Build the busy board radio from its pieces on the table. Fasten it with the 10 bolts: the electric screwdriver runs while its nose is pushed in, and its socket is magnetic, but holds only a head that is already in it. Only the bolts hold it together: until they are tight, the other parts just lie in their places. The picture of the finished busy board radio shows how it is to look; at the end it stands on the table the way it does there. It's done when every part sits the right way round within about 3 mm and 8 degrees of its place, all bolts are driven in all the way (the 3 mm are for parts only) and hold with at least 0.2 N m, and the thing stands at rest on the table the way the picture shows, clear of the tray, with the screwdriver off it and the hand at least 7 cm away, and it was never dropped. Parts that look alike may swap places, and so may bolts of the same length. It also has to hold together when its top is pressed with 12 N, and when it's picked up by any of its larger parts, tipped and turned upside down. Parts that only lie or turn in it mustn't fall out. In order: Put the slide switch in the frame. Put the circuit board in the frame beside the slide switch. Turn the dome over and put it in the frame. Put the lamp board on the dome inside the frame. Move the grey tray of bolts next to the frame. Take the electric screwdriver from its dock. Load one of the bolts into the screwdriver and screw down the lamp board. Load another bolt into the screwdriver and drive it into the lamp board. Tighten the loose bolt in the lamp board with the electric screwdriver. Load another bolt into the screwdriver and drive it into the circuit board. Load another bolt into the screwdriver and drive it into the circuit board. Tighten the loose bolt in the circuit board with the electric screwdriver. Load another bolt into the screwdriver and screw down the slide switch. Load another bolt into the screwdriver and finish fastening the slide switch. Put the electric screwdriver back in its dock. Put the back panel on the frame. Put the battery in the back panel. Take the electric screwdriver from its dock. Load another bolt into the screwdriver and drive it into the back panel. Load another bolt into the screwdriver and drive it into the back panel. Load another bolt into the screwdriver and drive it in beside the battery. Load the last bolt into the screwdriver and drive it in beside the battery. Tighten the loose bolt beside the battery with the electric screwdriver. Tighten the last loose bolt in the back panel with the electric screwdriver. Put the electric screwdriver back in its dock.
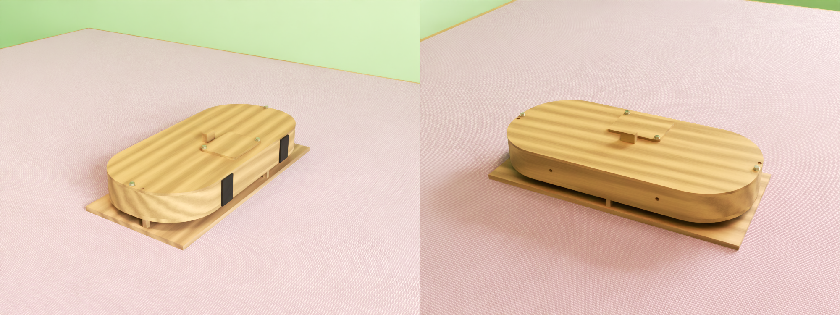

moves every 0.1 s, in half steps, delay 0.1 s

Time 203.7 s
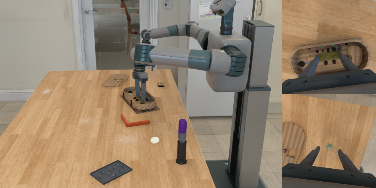C521 R512686851500600499600500502080e596611864 L500693733501600500536500407083e506602651

hold
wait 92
L504498498502500501505
hold
hold
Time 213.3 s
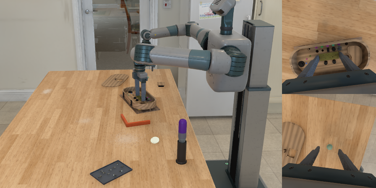C521 R512686851500600499600500502080e596611864 L500693733501600500536500407088e506602651

hold
hold
hold
L501498498
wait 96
R501500498500504500500
R502504497500510500491
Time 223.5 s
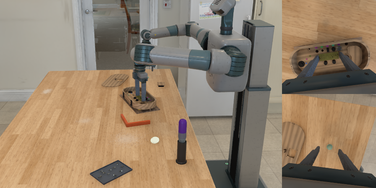C521 R512686851500600499600500502080e596611864 L500693733501600501536500407088e506602651

R504510498500520500500
R505516496500530500483
R506522497502540501500
R506528497502546501491
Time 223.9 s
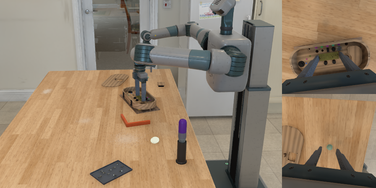C521 R512688851500600499599500490061e596611864 L500693733501600501536500407088e506602651

R504530498502552501500
R504530498500552500491
R504528498500550500500
R504526498500546500500
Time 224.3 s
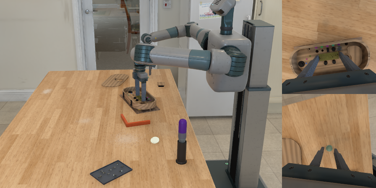C521 R512694851499600500592500462043e596612864 L500693733501600501536500407088e506602651

R504520498500538500500
R504514498500528500500
hold
R504502498500508500500
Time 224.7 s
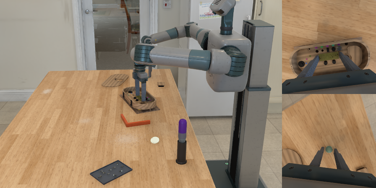C521 R513697851500600500583500444043e596612864 L500693733501600501536500407088e506602651

hold
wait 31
R501498498
R501500498502500501500
R501502498
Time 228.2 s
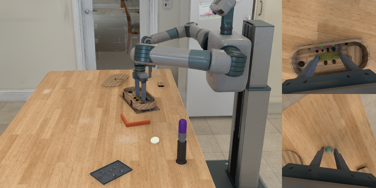C521 R513698851500600500581500442043e596612864 L500693733501600501536500407088e506602651

R501504498
R501504498
R501504498
R501504498
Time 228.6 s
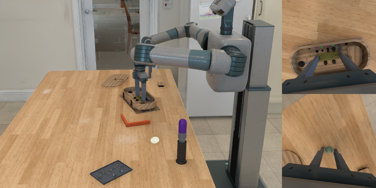C521 R513699851499600500581501442043e595613864 L500693733501600501536500407088e506602651

R503504499
R503504499
R501498498
hold
hold
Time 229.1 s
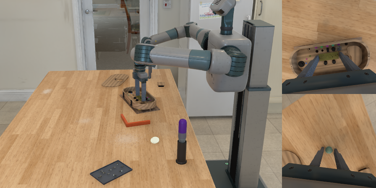C521 R513699851500600500581500442043e595612864 L500693733501600501536500407088e506602651

hold
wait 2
R503498499500500500497
hold
R503498499502500501497
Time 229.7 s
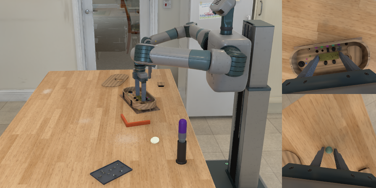C521 R513699851500600500581500442040e595612864 L500693733501600501536500407088e506602651

hold
R501496498502500501497
hold
R500498500500500500497
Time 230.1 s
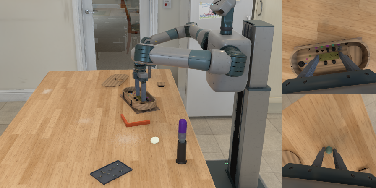C521 R513699851499600501581501442035e595613864 L500693733501600501536500407088e506602651

hold
R503498499500500500497
hold
hold
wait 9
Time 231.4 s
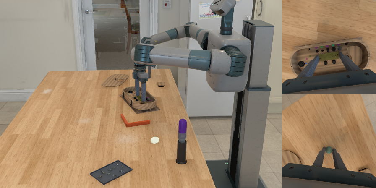C521 R513699851499600501581501442032e595613864 L500693733501600501536500407088e506602651

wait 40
R501494498 L501496498
R501486498 L501494498
R499472497 L501486498
R500454496 L501476498
R499440486497498501500 L501460498500500500505
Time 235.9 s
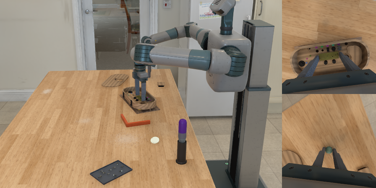C521 R512697851500600501581501442032e595612864 L500692733501600501536500407088e506602651

R499432469493494501500 L502444497503498499500
R499430444488490500500 L503430490505492499500
R498432418481486501500 L504420477513480498496
R497436392476482502500 L505412459524466495493
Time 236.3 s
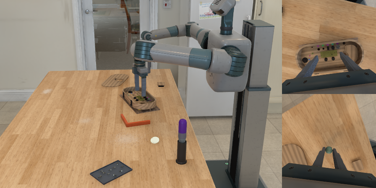C521 R512687845499600496583499445032e596612864 L500684732501600502539502408093e506597649

R497440376471480502500 L507410439534450492493
R496442366468478503500 L506406425544436488493
R495442364468478503500 L506404416551426483493e532490299
R496442362468476504500e467480493 L507402412555422476493
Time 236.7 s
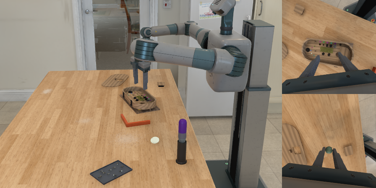C521 R511677826499598481589492455032e594610864 L500669723501598522563516424075e507592628

R497440365467478506500 L507402407556422470493
R497438365467478506500 L508402405556426463493
R497438365466478508500 L509404404557428457493
R498436363467478509500 L507402403558432450493
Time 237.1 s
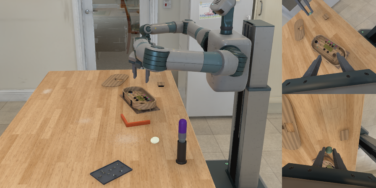C521 R510668804499593464594488469032e589607863 L501653708500585552592521466061e516592594

R498436363467478509500 L507402403558436446493
R498434363466480511500e457478487 L506400400559442441493
R497438365466480511500 L507398398559446437493
R497440365467482513500 L507398398559452432493
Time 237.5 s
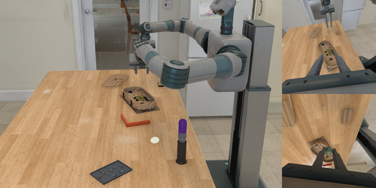C521 R509658781500585448598489483032e583605861 L502637692499564577600495505047e533601565

R498442366467482513500 L506396400559458428493
R498442366466482515500 L505396402559464425493
R497442367466482515500e447484479 L505396399558472423493e601544436
R496442369465484517500 L506400400557478424493
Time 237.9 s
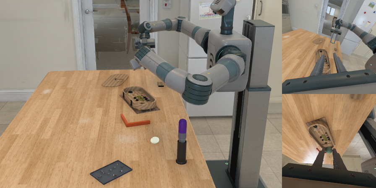C521 R508648760500574433600495495032e575602859 L502620676499536593586452520033e553610548

R496440369465486517500 L506404404555484428493
R497438367467486518500 L504416420547488437493
R497438367467486518500 L503434437537492452496
R496436369466486520500 L502456460525496468500
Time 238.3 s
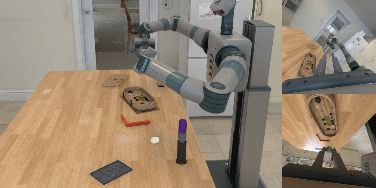C521 R508639738501561421600504504032e566600855 L503606661497509600558419509022e568615540

R496438369466488520500e427498458
R496436369466490520500 L502490492
R496436369465490521500
R498436370465492521500
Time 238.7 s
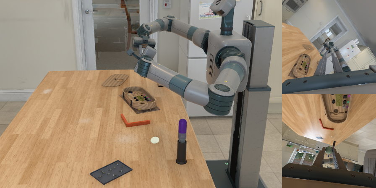C521 R507629716501546411598516509032e554599848 L503602657497501600549413502022e572617538

R498434370467492522500
R496434369467494522500
R495434371467494522500
R495434371465496521500 L502498501
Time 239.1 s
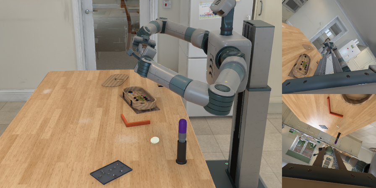C521 R506618695501529404595530510032e541600839 L503602657497501600549413502022e572617538

R496434373464496523500
R498438379467498522500
R496442390469498522500
R496450406474500517500
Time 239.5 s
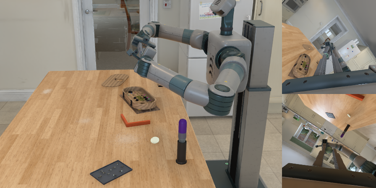C521 R505608674501511401590543506032e527604825 L503602657497501600549413502022e572617538

R497462429480500514500
R498474455486500508500
hold
R501492494
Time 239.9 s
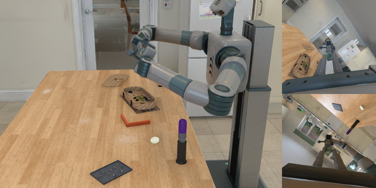C521 R504603662501501400587549502032e518608814 L503602656497501600549413502022e572617538

hold
R502498501499500502500
hold
R502498501
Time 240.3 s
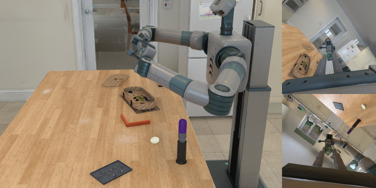C521 R504602662501500400587550501032e518609813 L503602657497501600549413502022e572617538

R503498502
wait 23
L502498504
L502498508
L503498511
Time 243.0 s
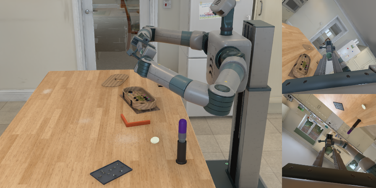C521 R504602662501500400586550501032e518609813 L503602657497501600549413502022e572617538

L503498515502502501500
L503498515
L502498517
L502498517
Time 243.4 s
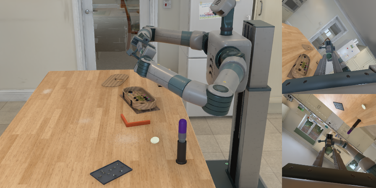C521 R504602662501500400586550501032e518609813 L503602659498500600550413501022e570617539

L502496517
L503496515502502501500
L501496514
L500498512
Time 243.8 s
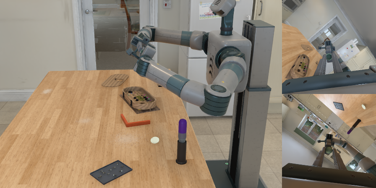C521 R504602662501500400586550501032e518609813 L503602661498499600550413500022e569618540

L501498510500500500500
L502498508
hold
hold
